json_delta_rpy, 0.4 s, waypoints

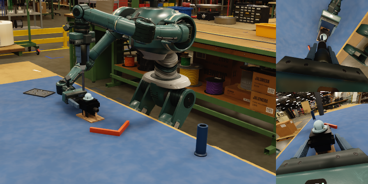R 455 33 819, -6 99 -14, 100 6 0, 85. L 471 45 1033, 0 0 -100, -99 -17 0, 34. Base. Camera 1268 1432 1377, -60 -74 -30, -78 62 2

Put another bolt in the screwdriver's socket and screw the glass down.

{"right": {"position": {"x": -0.1, "y": -11.6, "z": 0.6}, "rotation": {"roll": 0.0, "pitch": 0.1, "yaw": -0.1}}, "left": {"position": {"x": -0.7, "y": -0.4, "z": 0.7}, "grip": 0.00}, "base": {"forward": 0.0, "left": 0.2, "turn_left": 0.0}}
